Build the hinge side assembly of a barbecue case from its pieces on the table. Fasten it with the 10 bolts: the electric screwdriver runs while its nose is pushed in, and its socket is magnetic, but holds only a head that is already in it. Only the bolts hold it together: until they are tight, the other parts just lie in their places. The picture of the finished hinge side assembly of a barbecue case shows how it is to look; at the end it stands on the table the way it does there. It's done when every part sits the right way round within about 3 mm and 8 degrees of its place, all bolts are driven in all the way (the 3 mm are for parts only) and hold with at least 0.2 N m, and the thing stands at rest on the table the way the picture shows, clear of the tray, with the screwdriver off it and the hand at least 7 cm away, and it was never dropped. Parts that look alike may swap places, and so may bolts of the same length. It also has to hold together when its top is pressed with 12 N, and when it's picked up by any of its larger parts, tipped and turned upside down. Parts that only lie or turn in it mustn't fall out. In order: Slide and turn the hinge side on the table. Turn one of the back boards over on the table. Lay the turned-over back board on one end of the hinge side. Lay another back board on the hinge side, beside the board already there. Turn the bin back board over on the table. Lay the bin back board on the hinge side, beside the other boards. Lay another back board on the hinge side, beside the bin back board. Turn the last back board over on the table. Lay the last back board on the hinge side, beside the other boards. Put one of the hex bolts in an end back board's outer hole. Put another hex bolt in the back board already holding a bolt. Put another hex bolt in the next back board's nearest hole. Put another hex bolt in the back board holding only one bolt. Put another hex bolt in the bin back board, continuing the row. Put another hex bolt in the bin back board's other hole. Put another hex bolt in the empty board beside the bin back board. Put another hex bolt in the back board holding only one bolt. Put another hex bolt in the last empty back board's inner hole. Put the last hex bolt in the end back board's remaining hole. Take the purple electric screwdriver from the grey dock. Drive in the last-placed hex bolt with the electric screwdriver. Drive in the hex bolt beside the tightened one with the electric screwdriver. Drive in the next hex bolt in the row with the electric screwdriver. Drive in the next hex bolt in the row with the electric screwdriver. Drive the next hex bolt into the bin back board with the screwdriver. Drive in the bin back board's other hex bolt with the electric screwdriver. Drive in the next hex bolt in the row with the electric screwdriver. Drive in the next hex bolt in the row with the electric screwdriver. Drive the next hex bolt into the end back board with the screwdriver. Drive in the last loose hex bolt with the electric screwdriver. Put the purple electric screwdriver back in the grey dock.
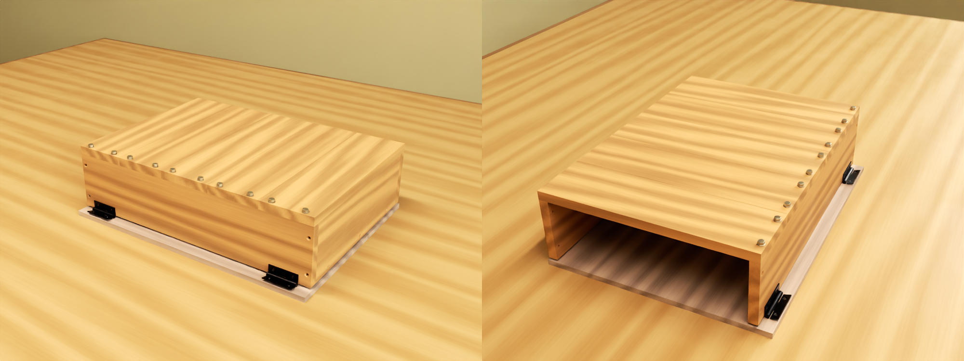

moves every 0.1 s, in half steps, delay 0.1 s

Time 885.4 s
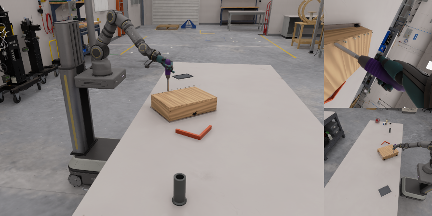C524 R511598601529544415594505534000t555581566i517528572m504522557e426531675

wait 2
R504494502
R512480507500500500500
R521470511
R529472516
R527480514
R519490509
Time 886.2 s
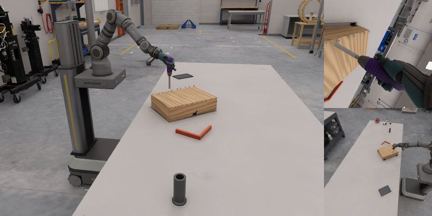C524 R515594603529544415594505534000t555581566i517528572m504522557e425530676

R508496505500500500500
hold
hold
hold
R500498500
hold
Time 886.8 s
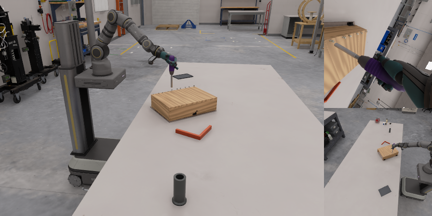C524 R517593604529544415594505534000t555581566i517528572m504522557e426531677

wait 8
R500502500
R500508502
R498518502
R498524502
R500528502
R500526500
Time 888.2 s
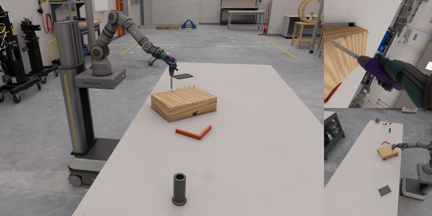C524 R517596604529544415594505534000t555581566i517528572m504522557e428531677

R500528500
hold
R500514498
R500510496
R500506498
